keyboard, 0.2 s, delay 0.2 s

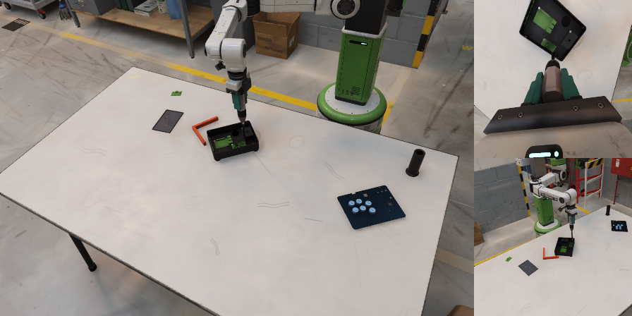R -66 874 1108, 0 100 0, 51 0 86, 33. Base. Camera 1897, -7 73 68, 100 9 0

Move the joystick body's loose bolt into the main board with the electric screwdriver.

> a1 f9 s1 x33
